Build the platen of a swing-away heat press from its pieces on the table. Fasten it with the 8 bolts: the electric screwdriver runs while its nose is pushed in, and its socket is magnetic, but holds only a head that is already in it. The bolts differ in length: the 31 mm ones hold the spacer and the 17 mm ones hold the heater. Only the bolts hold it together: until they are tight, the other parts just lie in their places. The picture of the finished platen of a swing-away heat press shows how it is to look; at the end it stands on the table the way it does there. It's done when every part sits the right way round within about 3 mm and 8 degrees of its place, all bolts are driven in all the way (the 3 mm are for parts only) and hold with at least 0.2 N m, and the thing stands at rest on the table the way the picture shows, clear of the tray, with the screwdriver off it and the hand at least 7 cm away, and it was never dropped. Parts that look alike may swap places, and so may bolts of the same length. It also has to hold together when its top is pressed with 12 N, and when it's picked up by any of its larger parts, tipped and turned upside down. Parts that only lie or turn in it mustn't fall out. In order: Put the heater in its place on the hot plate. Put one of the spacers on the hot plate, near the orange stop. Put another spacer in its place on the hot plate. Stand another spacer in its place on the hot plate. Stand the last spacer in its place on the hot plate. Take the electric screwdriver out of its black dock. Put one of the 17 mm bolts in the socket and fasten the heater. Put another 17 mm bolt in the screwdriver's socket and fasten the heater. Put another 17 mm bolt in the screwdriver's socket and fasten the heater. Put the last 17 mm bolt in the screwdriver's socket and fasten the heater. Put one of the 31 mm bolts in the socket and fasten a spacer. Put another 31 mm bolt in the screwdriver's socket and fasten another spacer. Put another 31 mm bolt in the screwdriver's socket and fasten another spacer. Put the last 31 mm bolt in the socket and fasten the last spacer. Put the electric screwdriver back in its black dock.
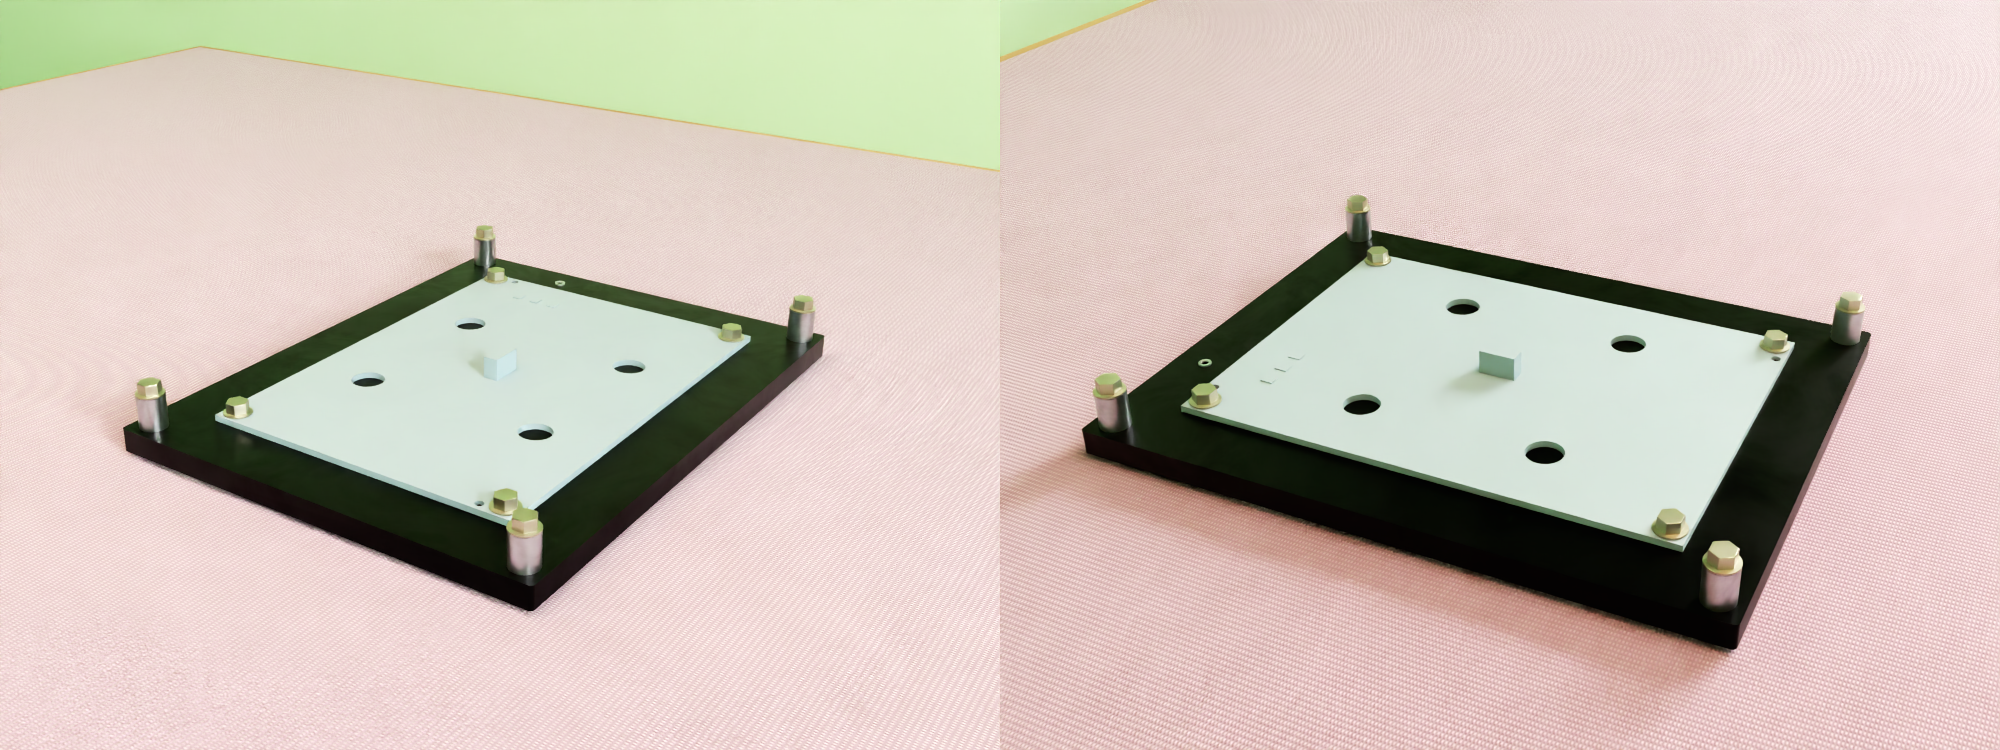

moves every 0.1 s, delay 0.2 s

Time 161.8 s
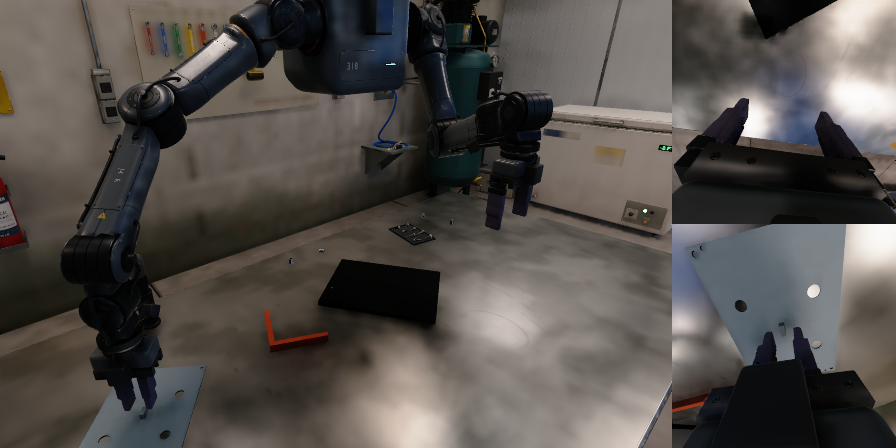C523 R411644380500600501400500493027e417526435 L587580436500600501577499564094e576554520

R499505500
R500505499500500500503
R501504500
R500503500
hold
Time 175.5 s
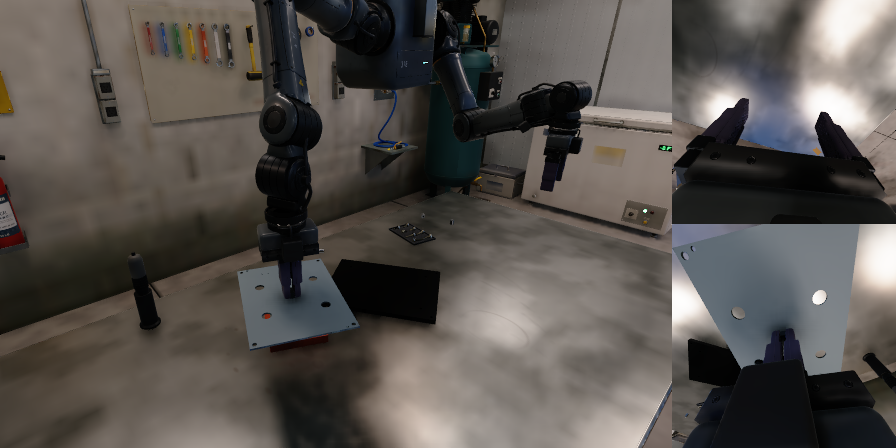C523 R480598399500600500405500470007e477466446 L639580493500600501561499580094e610555577

B498524517
B499512508
hold
hold
hold
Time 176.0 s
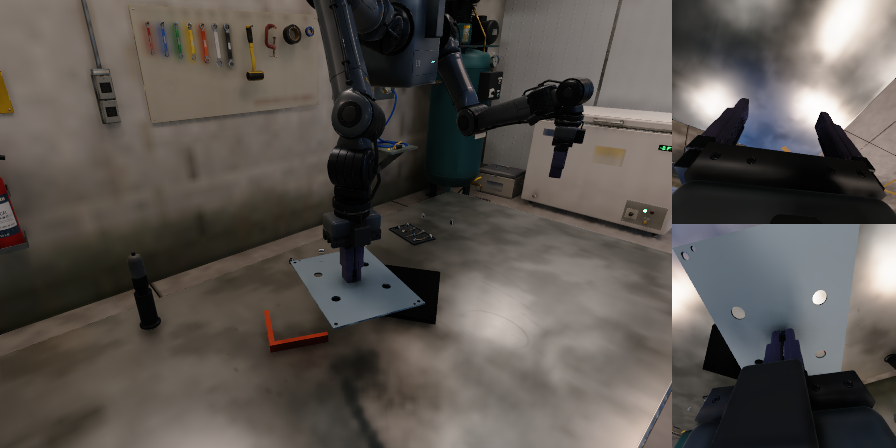C523 R507599412500600500408500461007e496466456 L656580521500600501553499585094e618555597

hold
hold
hold
hold
hold
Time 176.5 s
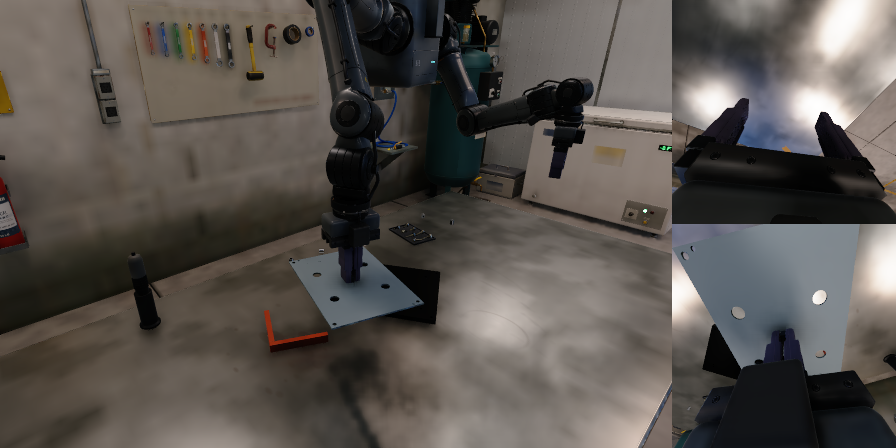C523 R506598411500600500408500461007e496466456 L656580520500600501553499585094e618555597

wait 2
R501500502500499500500
R508505510500496500500
R516510520500492500500
R524515530500488500500
R529518535500485500500
R530519537500484500500e501512497
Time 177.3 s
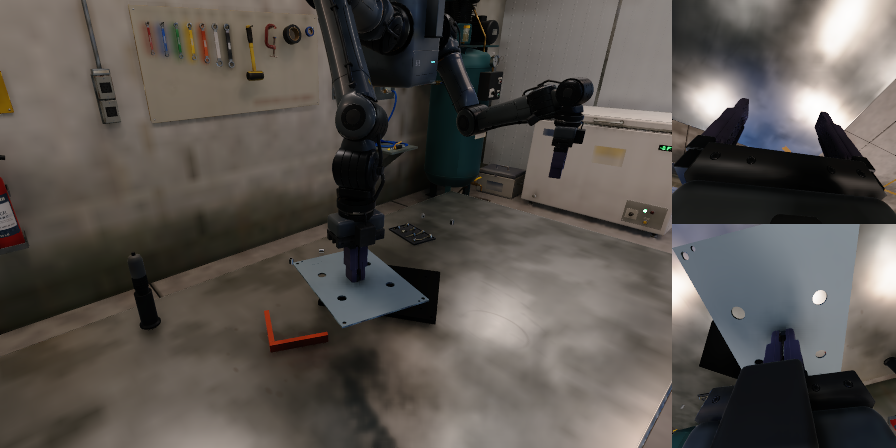C523 R509600414500600500410500457007e496467456 L656580520500600501553499585094e618555597

R530520538501484500500
R529520537501485499500
R529521537500485499500
R529521537500484500500
R527521538500485500500
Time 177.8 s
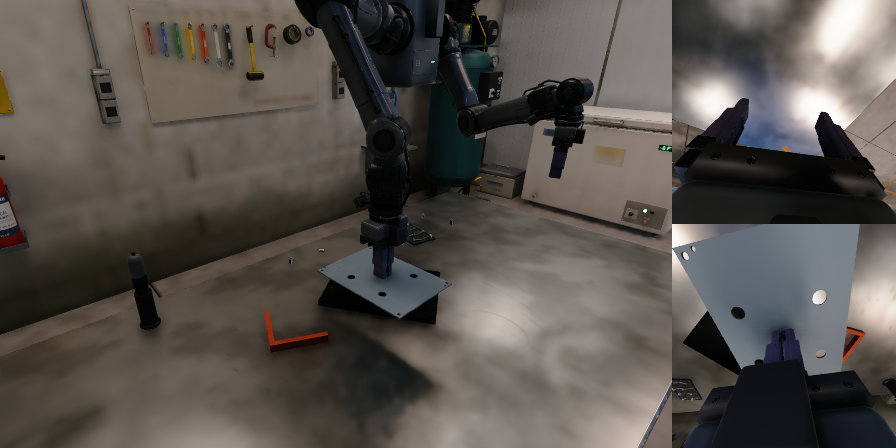C523 R526612436500600501428500431007e494476455 L656580520500600501553499585094e618555597

R526521537500485500500
R529521537500485500500
R531521538500485500500
R531521537500485500500
R526523532500487500500
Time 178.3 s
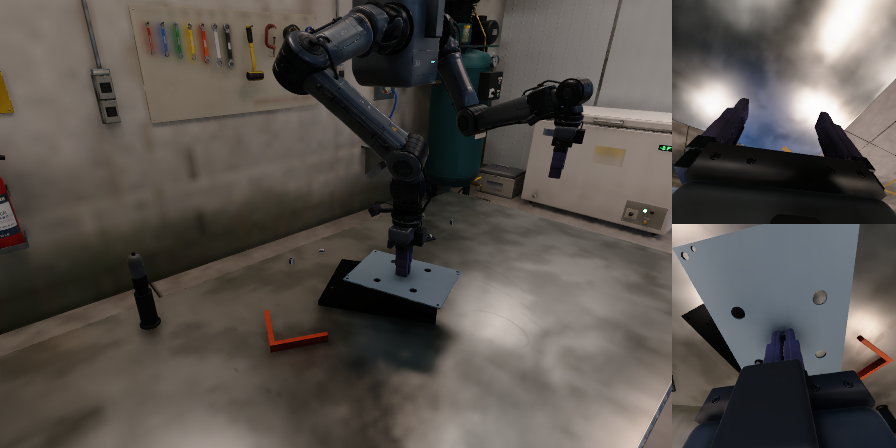C523 R541624457500600500452500412007e483508464 L656580520500600501553499585094e618555597

R519525525500490500500
R510525516500494500500
R504522507500497499500
R501512501
R500503500500500500500
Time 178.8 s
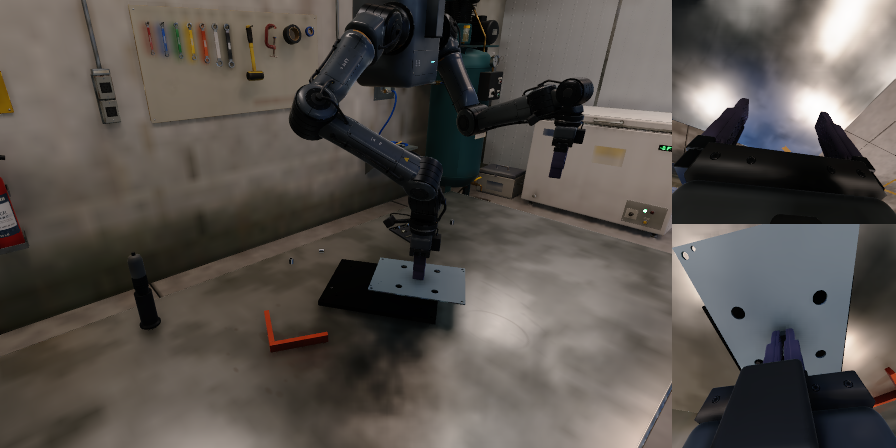C523 R553637473499600500472500404007e488530472 L656580520500600501553499585094e618555597

hold
hold
hold
hold
hold
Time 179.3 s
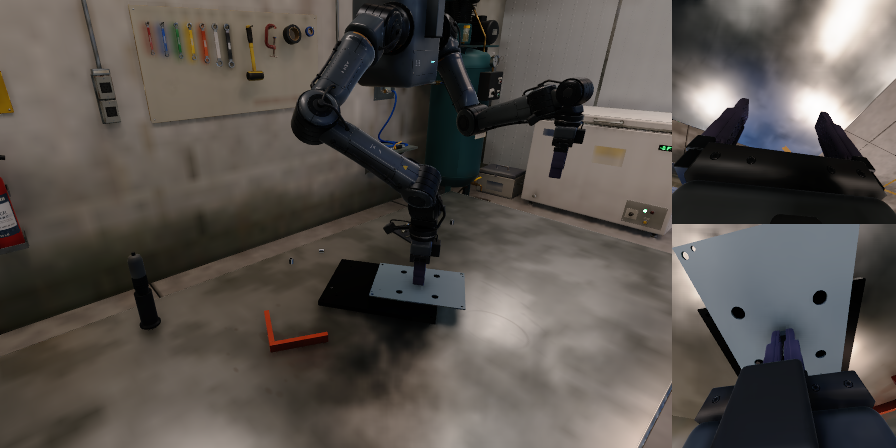C523 R554640474500600500473500404007e488532473 L656580520500600501553499585094e618555597

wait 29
R498500500
R489500503
R478500507
R471501509
R469501510500501500500
R468502510
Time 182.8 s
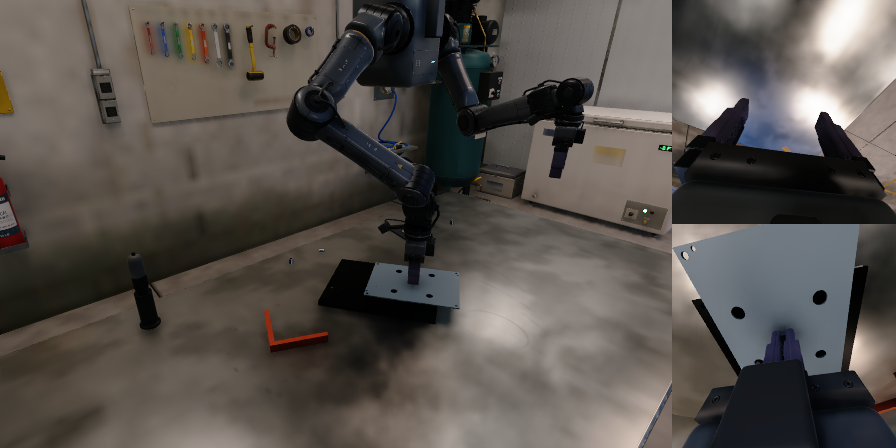C523 R549641475500600500473500404007e485529473 L656580520500600501553499585094e618555597

R469503511
R476504508
R485504504
R494505502
R499506501
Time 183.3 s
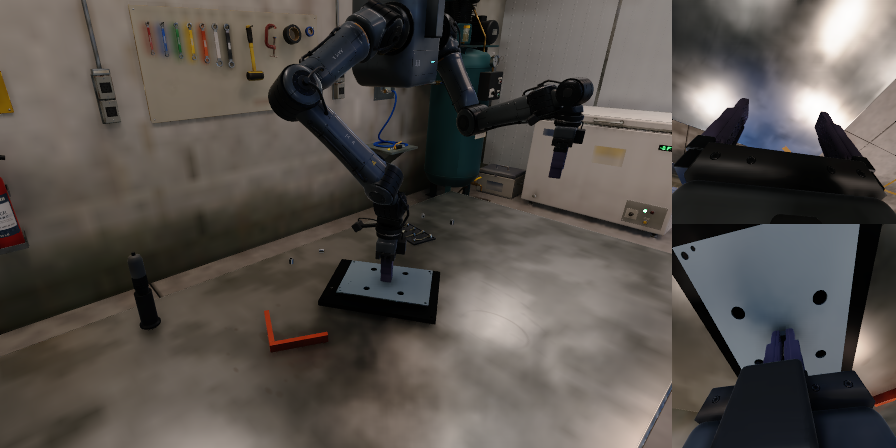C523 R532642481500600500472500404007e478519472 L656580520500600501553500585094e618555597

R500505500
R500503500
R500502500
R499502500
R499502500
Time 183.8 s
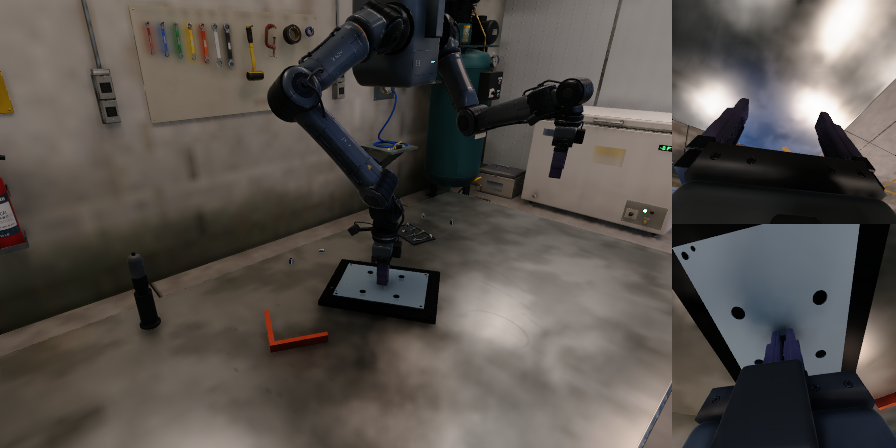C523 R531645481500600500472500404007e477520473 L656580520500600501553499585094e618555597

R499502500
hold
hold
hold
hold
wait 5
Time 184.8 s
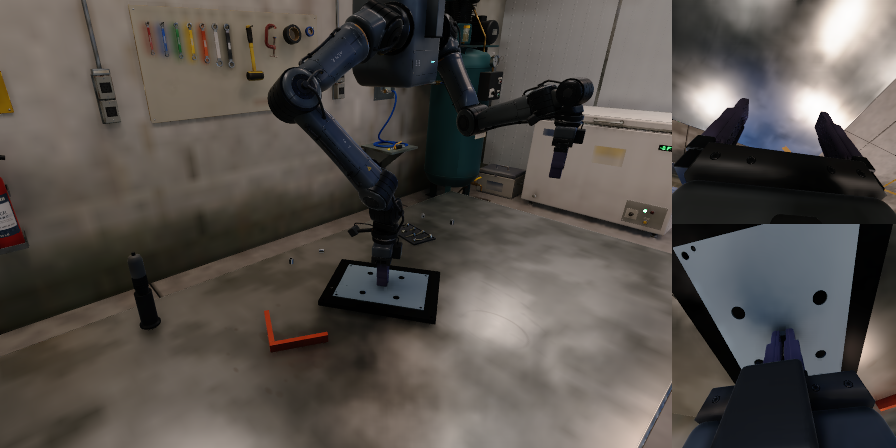C523 R531646481500600500472500404007e477521474 L656580520500600501553499585094e618555597

hold
R499500500500500501517
hold
hold
R500500500
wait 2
R500497500500500500503
R499487499
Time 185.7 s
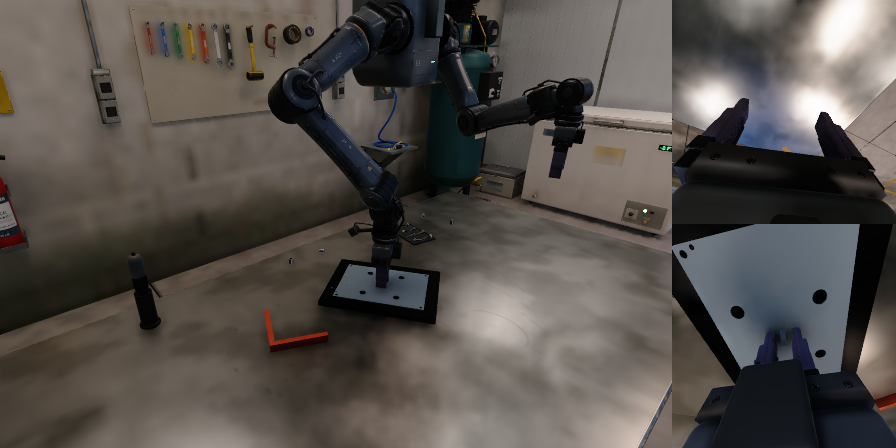C523 R530646481499600500472500404024e478521474 L656580520500600501553499585094e618555597

R498478499500500500518
R495476500
R493478502500500499524
R492480502
R492481502500500500526
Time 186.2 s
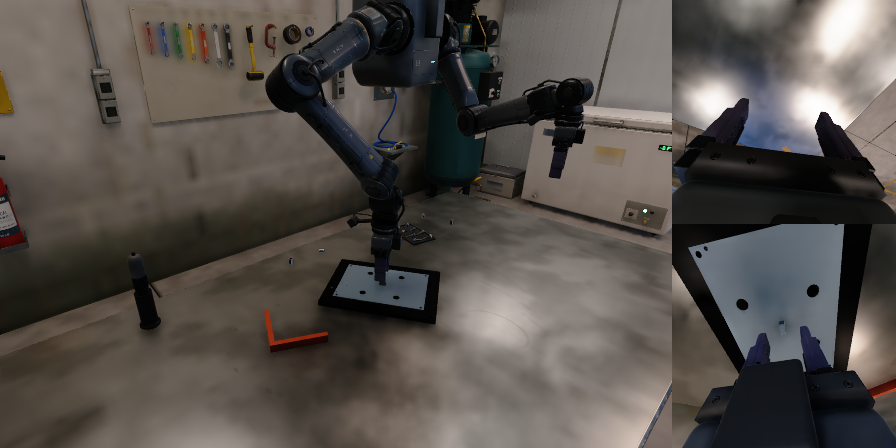C523 R530639481499600500472500404045e478513469 L656580520500600501553499585094e618555597

R492482502
R492483503500500500515
R494487503
R496491502
hold
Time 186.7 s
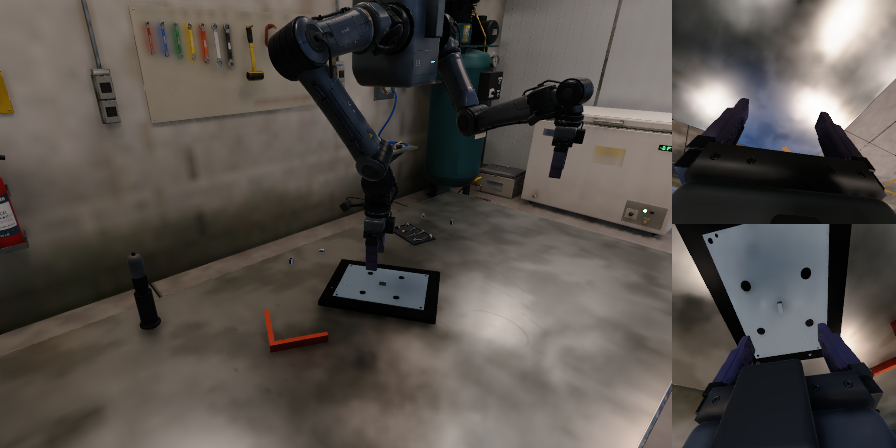C523 R525627482500600500472500404094e483496461 L656580520500600501553499585094e618555597

R499499500
hold
hold
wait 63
R499497499
R497487493501501503500
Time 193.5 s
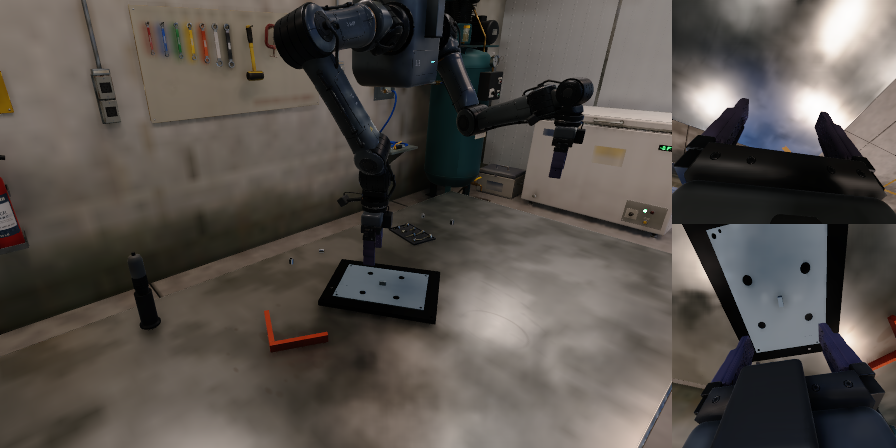C523 R524625483500600500472500404094e485492459 L656580520500600501553499585094e618555597

R494476486502501506500
R491465479503501509500
R487460475504502511500e542447488
R486460472504502512500
R485462471504502513500
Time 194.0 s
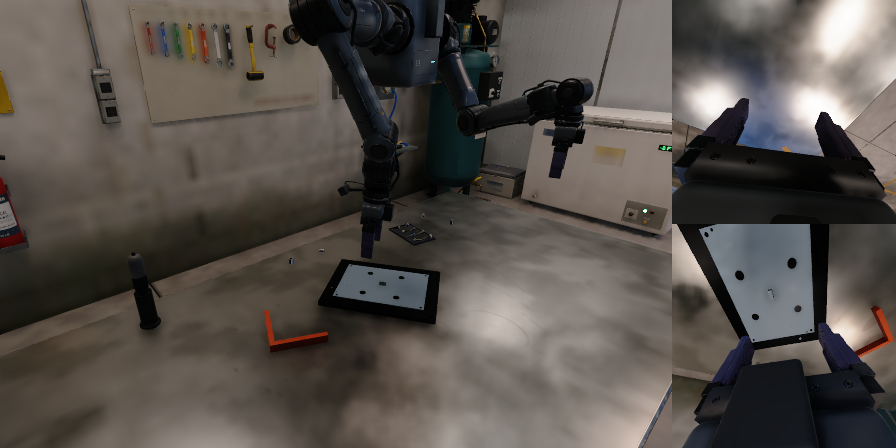C523 R522617479493600502471500404094e496479454 L656580520500600501553499585094e618555597

R484463470505502513500
R484465470505502513500
R489474476504502511500e519481504
R493483484502501508500
R496492493501500504500
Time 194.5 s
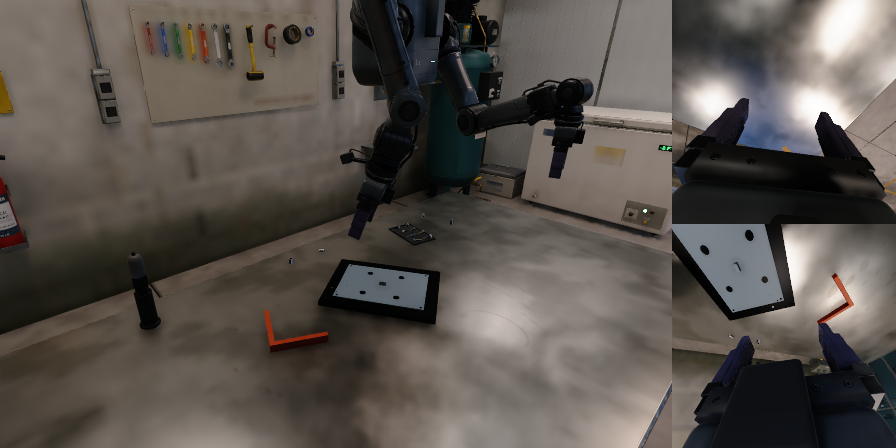C523 R514595463471595510467500406094e511456454 L656580520500600501553499585094e618554597

R499498497
hold
hold
hold
hold
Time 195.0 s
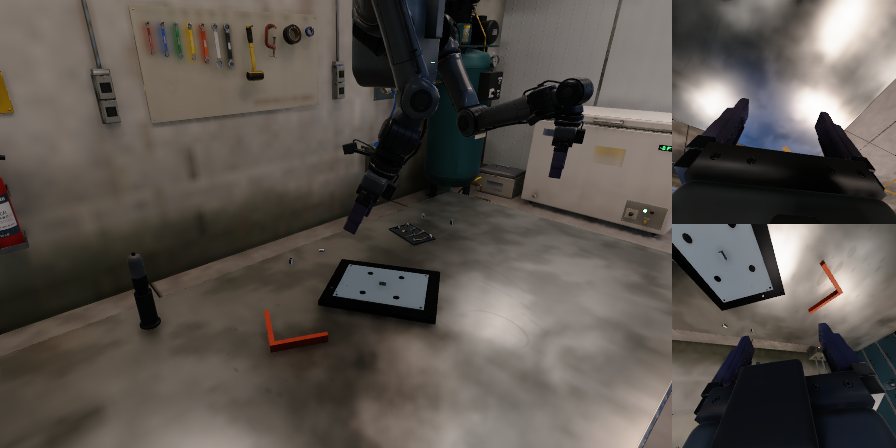C523 R511589457462591513466500406094e515453455 L656580520500600501553499585094e619555597

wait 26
R499500501500501500493
R494505508500505499500
R488512517499511497481
R482519526498518496500
R478523533497522495476e475511502
R475524535496524494500
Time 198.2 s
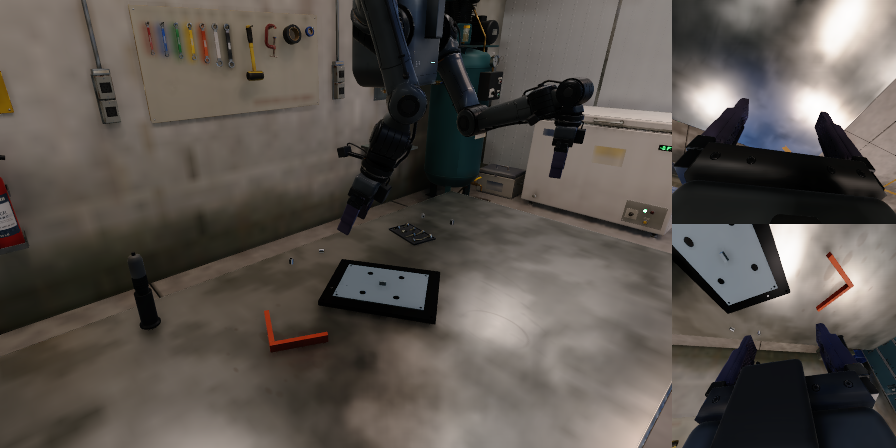C523 R507592462466593517455500411080e511455455 L656580520500600501553499585094e619555597

R474524535495525495489
R474524534495524495500
R475523534495524495491
R475523534494524496500
R474522533494524497492
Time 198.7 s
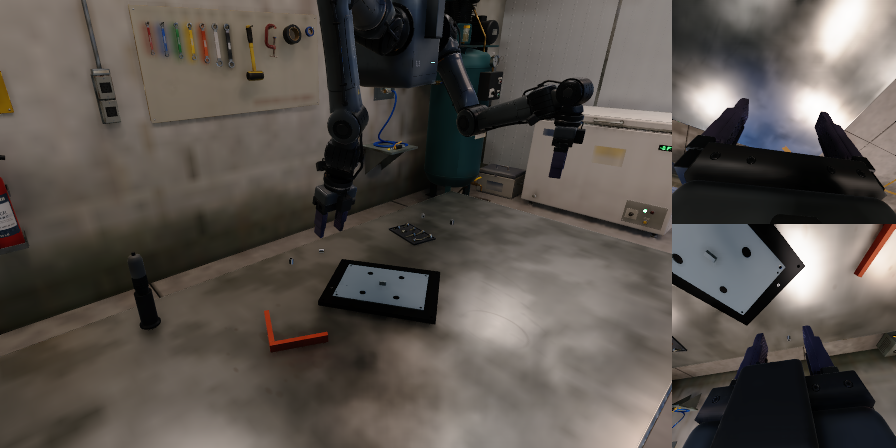C523 R493606481485597521419500441045e498462456 L656580520500600501553500585094e619555597

R474522533494524498500
R474523533493524498496
R473524534493525499500
R472524533493525499500
R472524532493524500500
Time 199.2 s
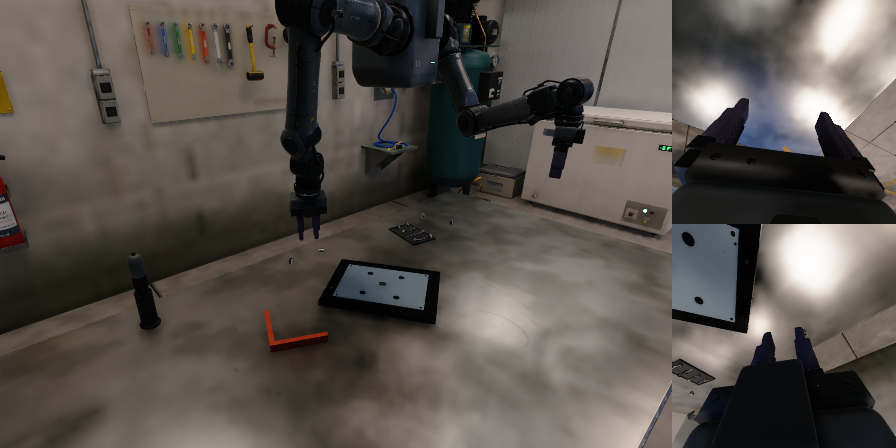C523 R478619499498599513401500485031e487479458 L656580520500600501553500585094e619555597

R472523531493523501500
R477518526494519501500
R483513519496514501503
R492507510498507500500
R498502503499502500500
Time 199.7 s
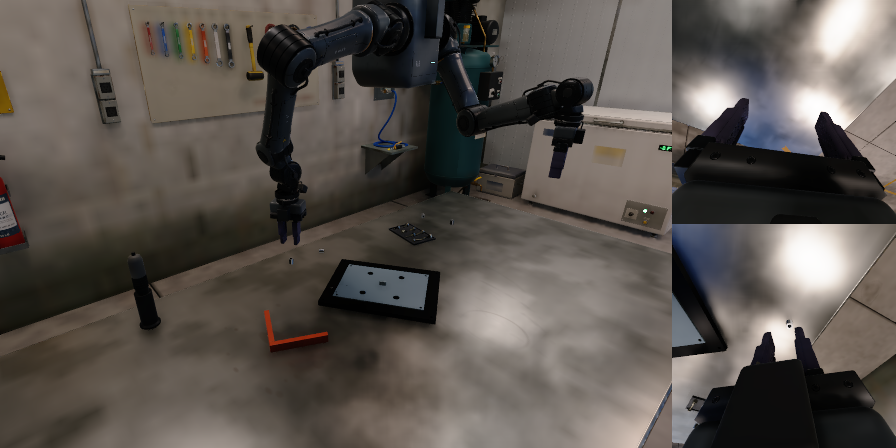C523 R464631516500600501404500527031e475501467 L656580520500600501553499585094e619555597

R499500500500500500497
R500500500500500500500
hold
R501500500
hold
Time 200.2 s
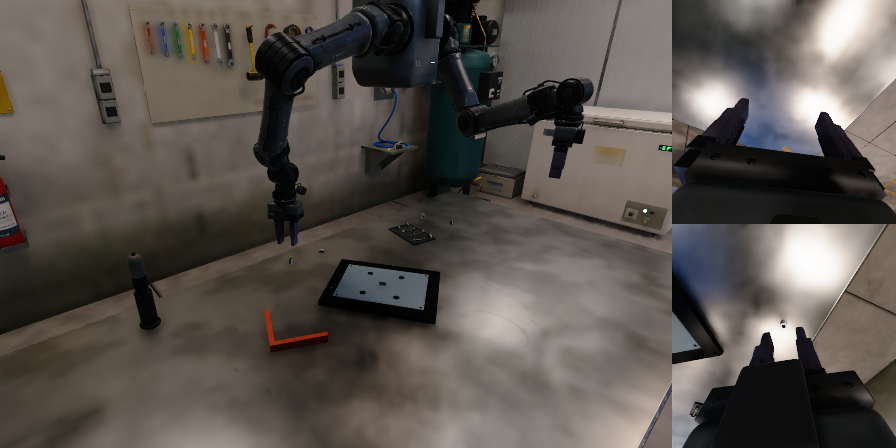C523 R462632517500600500405500531034e473504469 L656580520500600501553499585094e619555597

hold
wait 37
R501508501
R502518504
R503525506
R503528506
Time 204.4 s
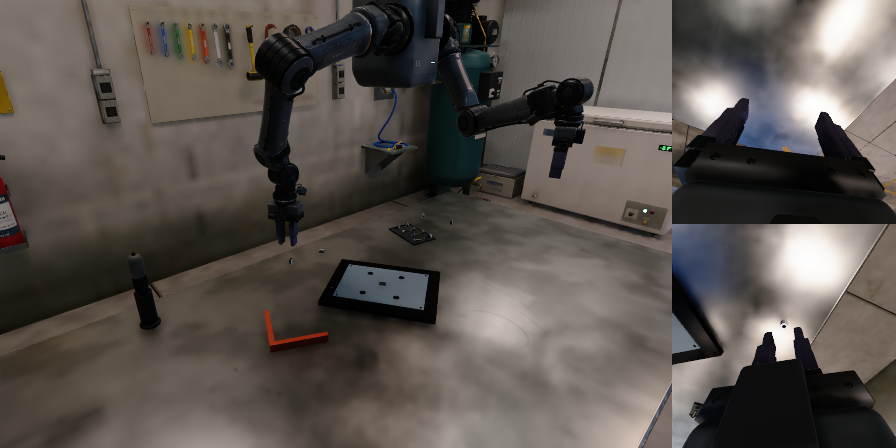C523 R462633517500600500405500531029e473505470 L656580520500600501553499585094e619555597

R502523504
R501514502
R500509500
R500507500
R500506501
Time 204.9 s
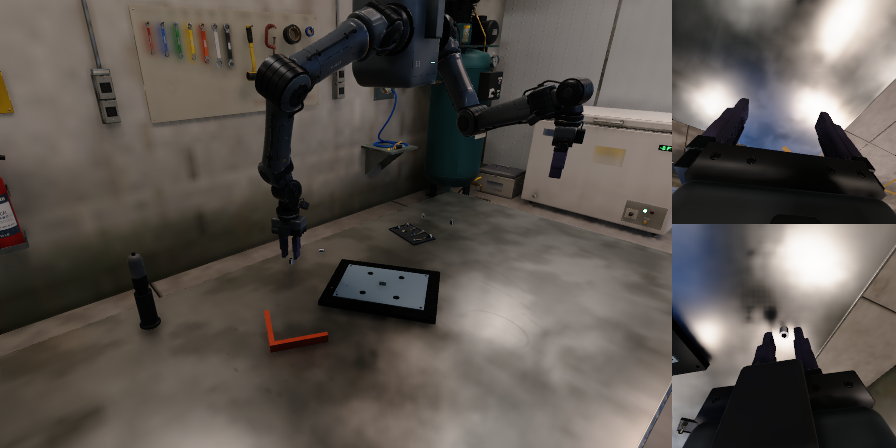C523 R464645520500600500405500531029e471515475 L656580520500600501553499585094e619555597

R500506500
R500505500
hold
R500501500
R500500499500500500471
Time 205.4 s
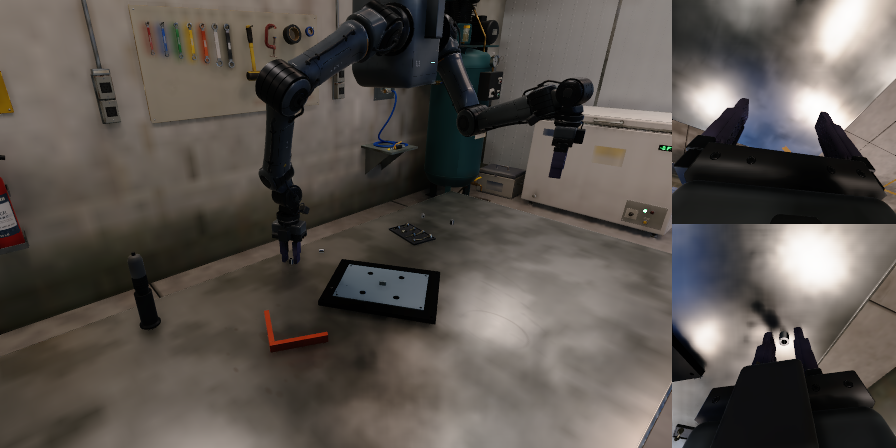C523 R464649520500600500405500531029e471517477 L656580520500600501553499585094e619555597

hold
R500500500
hold
hold
hold
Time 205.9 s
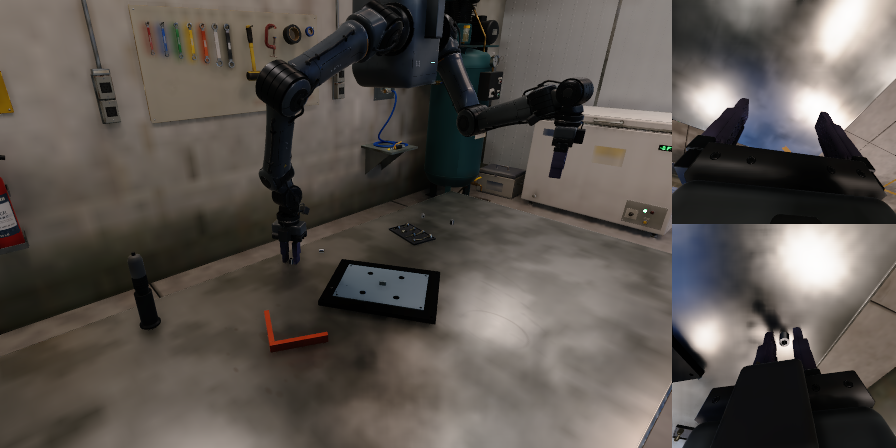C523 R464650520500600500405500531026e471517477 L656580520500600501553499585094e619555597

R500498500
R499491499
R499482499
R500473499
R502467500
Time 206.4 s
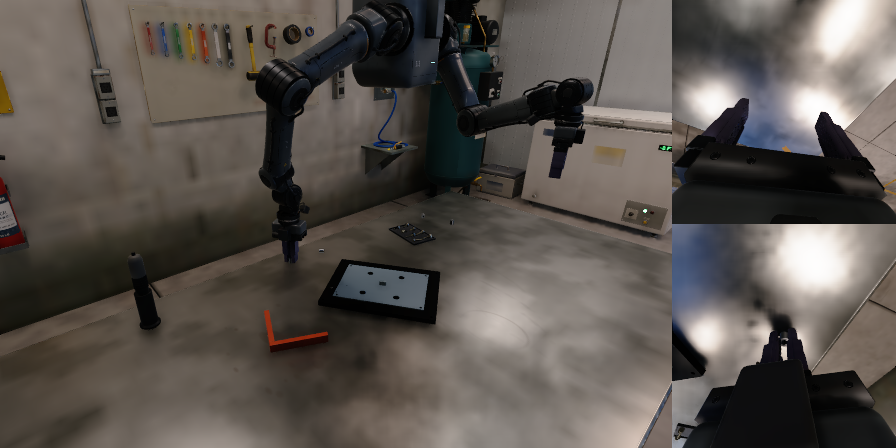C523 R464649520500600500405500531013e471516476 L656580520500600501553499585094e619555597

R502464500
R501465500
R501472500
R500482501
R500492501
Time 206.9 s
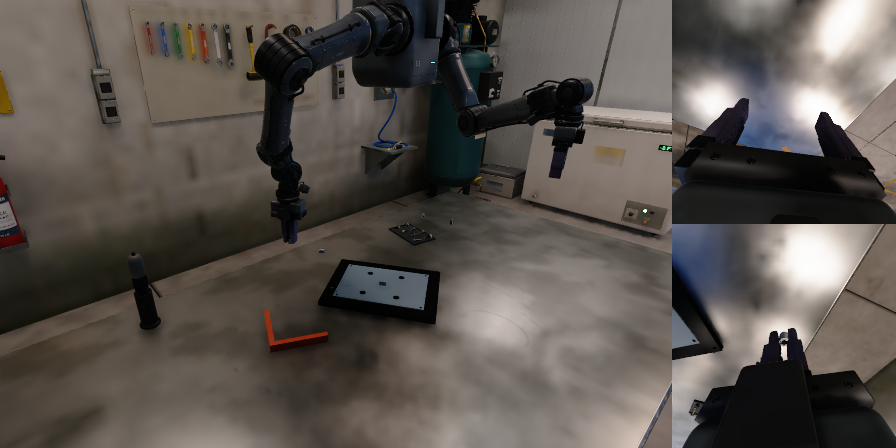C523 R464630519500600500405500531013e473504469 L656580520500600501553499585094e619555597

hold
R500500500
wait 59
R503501492500495500500
R509502481500487500500
R516504467500479500500
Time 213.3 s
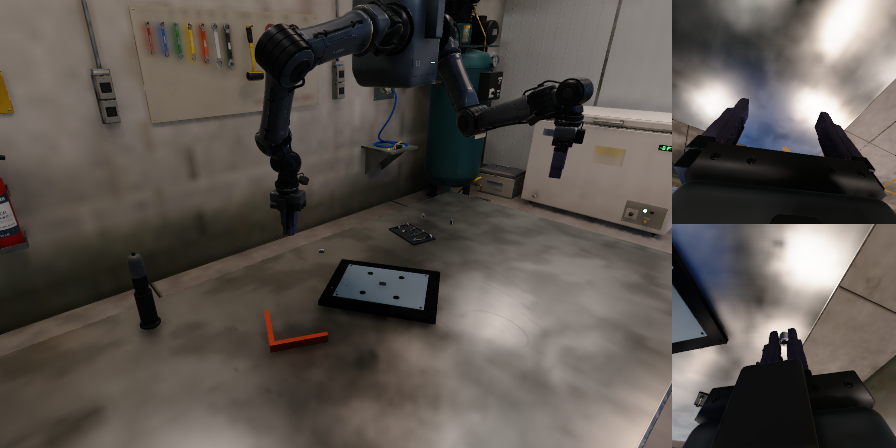C523 R464625520500600500405500531013e474501468 L656580520500600501553499585094e619555597

R520506456500472500500
R522506451500469500500
R523507450500469500500
R522508451500469501500
R521507451500469501500
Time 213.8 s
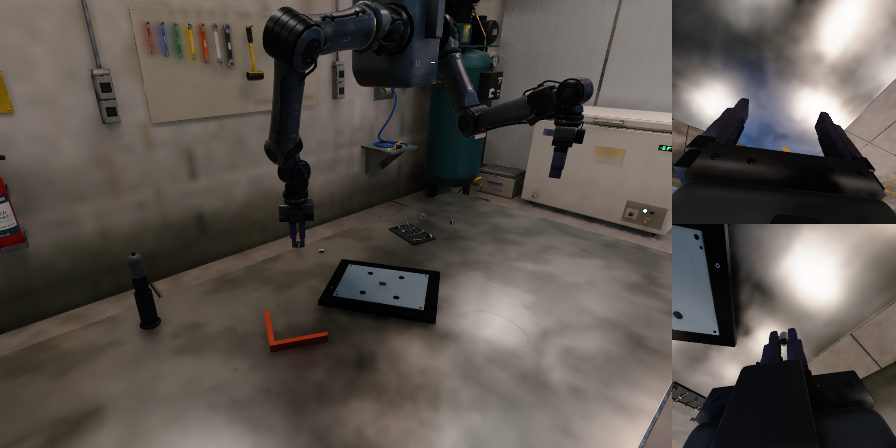C523 R472627504500600500400500494013e480492462 L656580520500600501553499585094e619555597

R521506451500470500500
R521507453501470500500
R519506461500474500500
R515504471500481500500
R509503483500488500500
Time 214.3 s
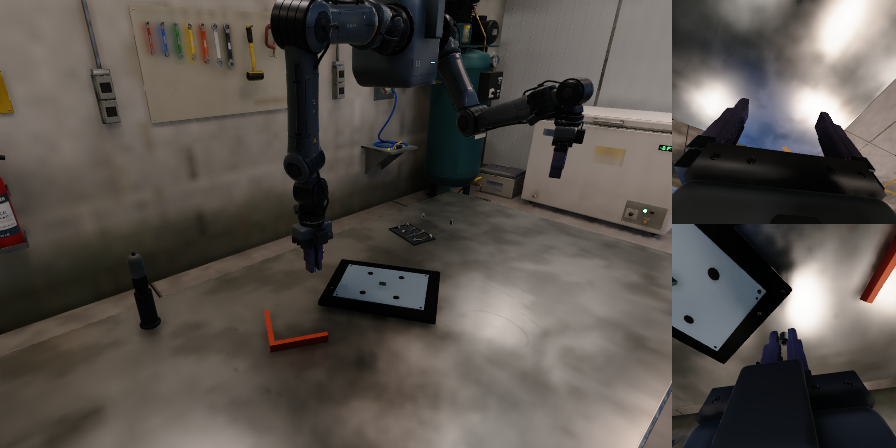C523 R485632474500600500425500434013e484487459 L656580520500600501553499585094e619555597

hold
R500500499
hold
R500500500
hold
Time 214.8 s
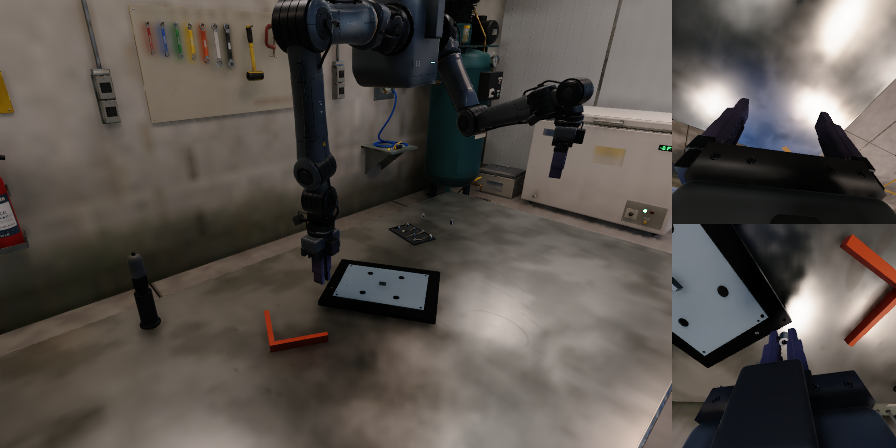C523 R490633465500600500439500420013e485487459 L656580520500600501553499585094e619555597

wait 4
R500503500
R499512500
R500520500
R501523501
R501521500
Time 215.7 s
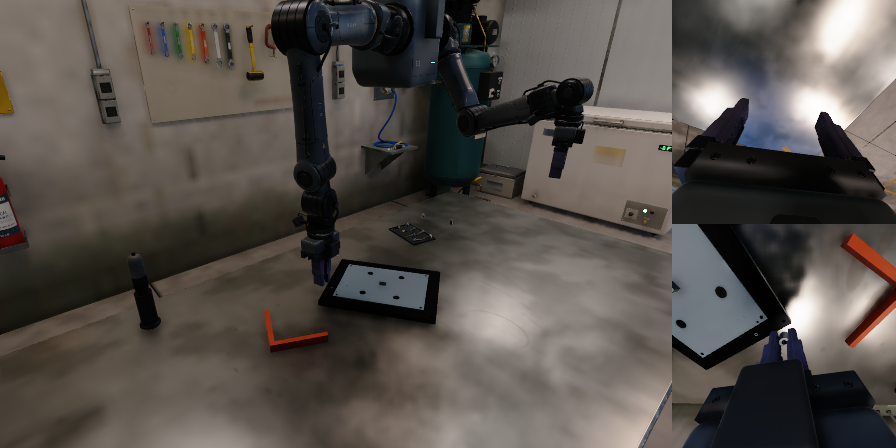C523 R490635465500600500439500420013e484490459 L656580520500600501553499585094e619555597

R500514499
R500507499
R501504499
R501503500
R500502500
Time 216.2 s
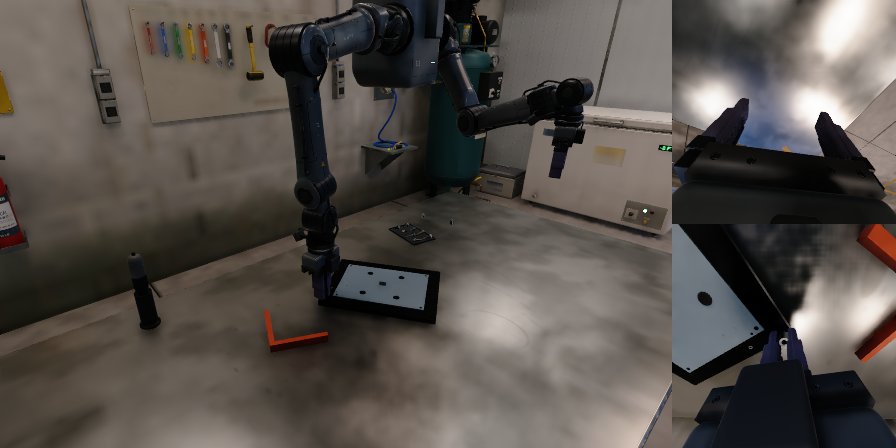C523 R490645465500600500439500421013e482499462 L656580520500600501553499585094e619555597

R499502500500500500515
R500501500500500500513
R500500500
hold
hold
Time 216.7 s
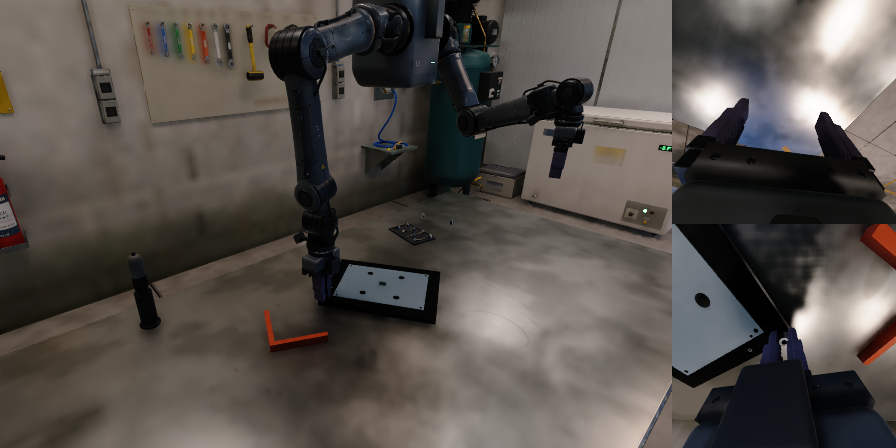C523 R490646465500600500439500421013e482500462 L656580520500600501553499585094e619555597

hold
R500498500
R500491500
R500483500
R501476500
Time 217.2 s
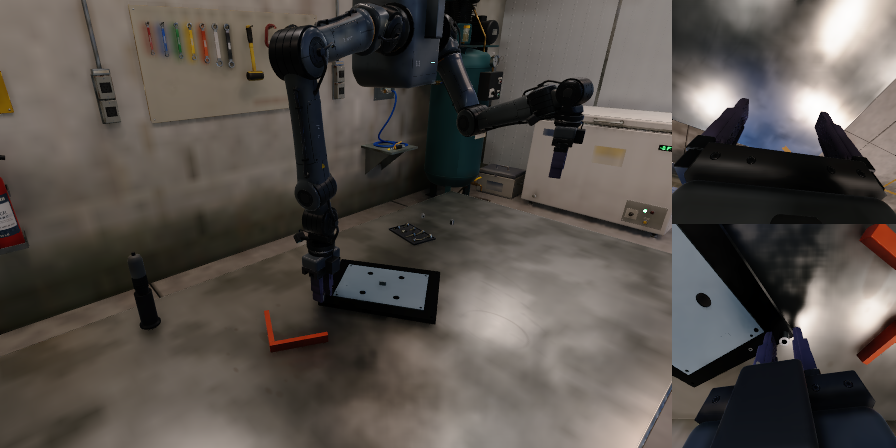C523 R490645465500600500439500421026e482500462 L656580520500600501553499585094e619555597

R501471500
R500465500
R499465500
R499472500
R500482500
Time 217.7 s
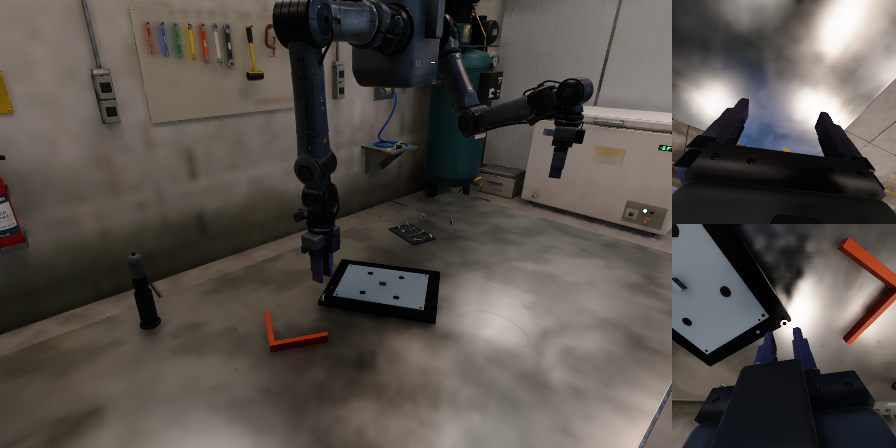C523 R490631465500600500439500421026e485485459 L656580520500600501553499585094e619555597

R500492500
hold
hold
hold
hold
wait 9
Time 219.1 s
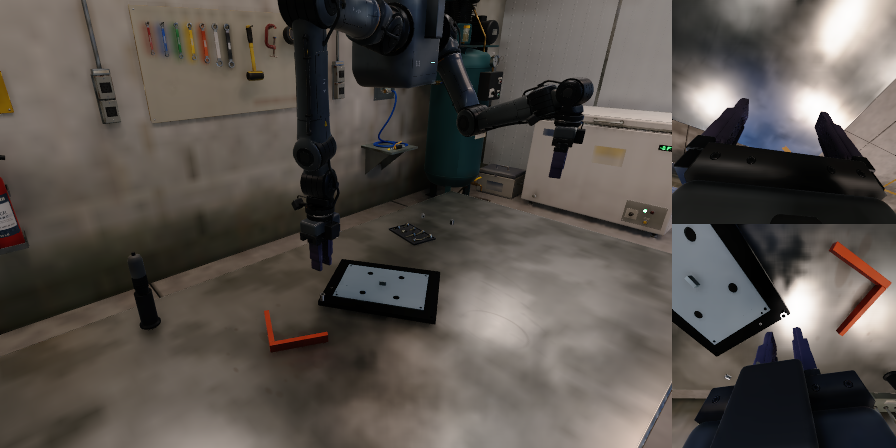C523 R490622465500600500439500421026e488477458 L656580520500600501553499585094e619555597

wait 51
R503499499 L499502502500500500493
R514494496499498499500 L494509511
R526489493497495497500 L488516522500499500481
R537485489496493495500 L481523532500498500500
R545483486496492494500 L477528538500497500469
R548482485497492494500 L475530539
R548482486497492494500 L474529539500498500479
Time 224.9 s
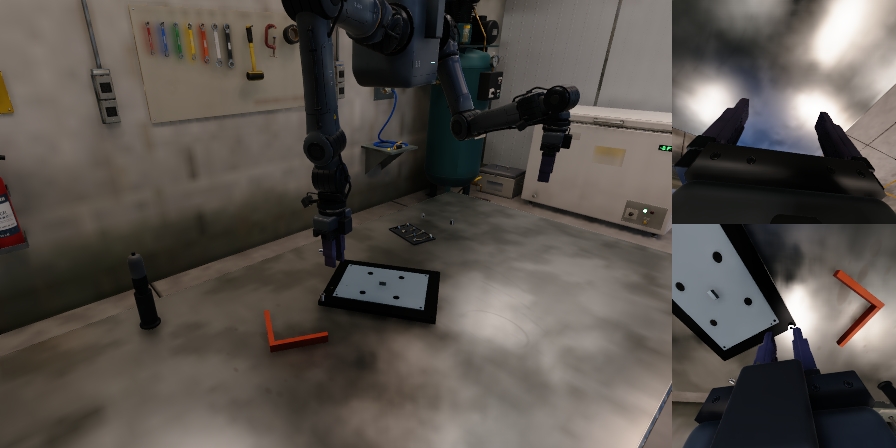C523 R501618462505600496445500417026e490472457 L651586529500600501551500586087e614561606

R549483487497492493500 L474528539500498500500
R549483487497492493500 L474528540501498501491
R549483488497492494500 L475528539501498501500
R550483488497492493500 L476528538500498500493
R549484489497492493500 L477528539500498500500
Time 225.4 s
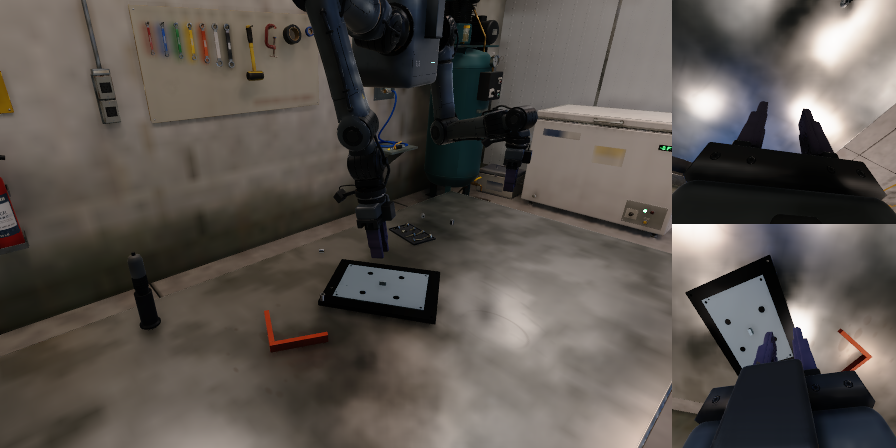C523 R526609455517598493457501410026e491467458 L637601549500600500548500588045e603570632

R549485489497492493500e501507498 L477529540500498500495
R551485488498492493500 L476530539500498500500
R550486488498492492500 L475530538500498500500
R549487488498492492500 L475530539500498500500
R548488488499492493500 L477529538500498500500
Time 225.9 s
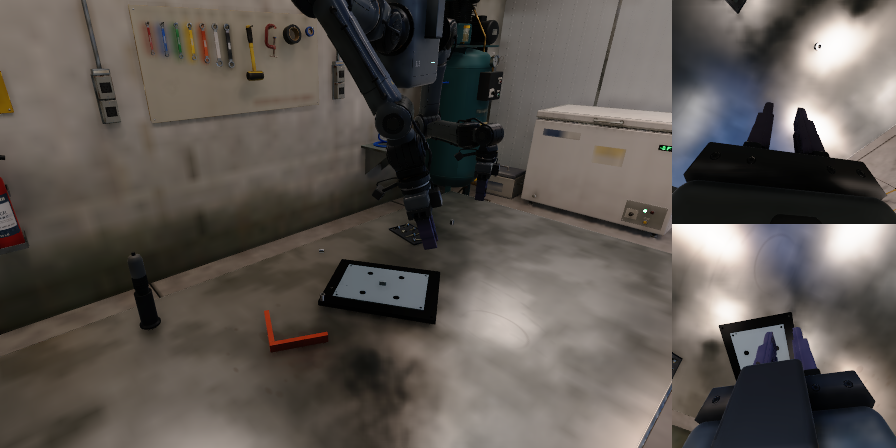C523 R553600449530595491472500404026e491470457 L624617571500600500545500589031e590569657

R549490487499492493500 L482522530500498500500
R550491486498491492500 L488513520500499500503
R550490486499491492500 L495506509
R546489488499493493500
R537490491499495494500 L501500500501499500495
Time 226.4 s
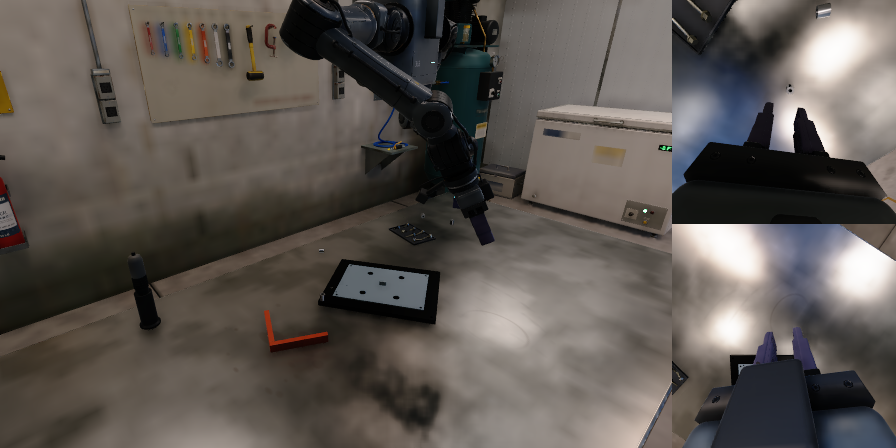C523 R581593442545589495488500401026e489491457 L611631589499600500542500591031e578562673

R526493495500496496500
R513496498 L500500500500500500500
L499500500500501500505
hold
hold
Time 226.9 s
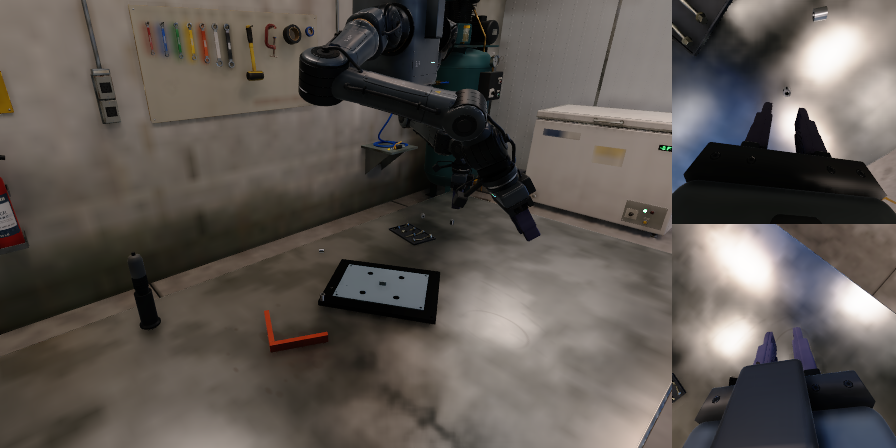C523 R602588438555584500499501400026e494510458 L611632591499600501541500591034e578562673

hold
hold
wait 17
L500508501
L498520502
L497526503
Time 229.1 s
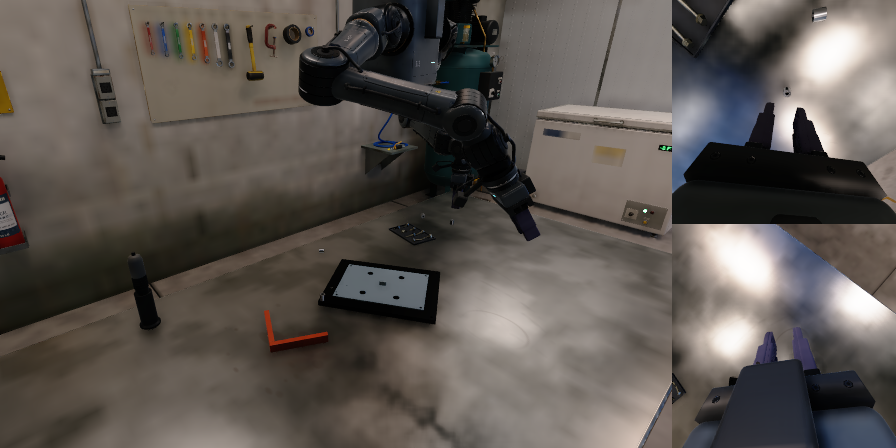C523 R602588438555584500499500400026e494510458 L611632591499600501542499591029e578562673

L497527504499499500500
L497522503
L497513502500500500500
L499507501
L500506501
